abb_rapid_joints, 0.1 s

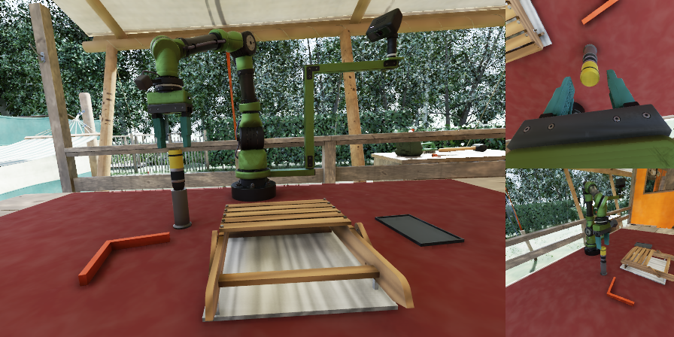R joints -7 1 -42 110 -22 81 126, 277 -183 222, 1 0 -100, -6 -100 0, 56. Camera 864 39 243, -99 -4 -16, -4 100 -5
MoveAbsJ [-7.5,0.9,-41.6,110.5,-22.0,80.8,125.9], vmax, fine, tool0;
g_MoveTo 55.6;

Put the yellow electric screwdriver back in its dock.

MoveAbsJ [-7.5,0.7,-41.5,109.6,-22.7,82.1,125.6], vmax, fine, tool0;
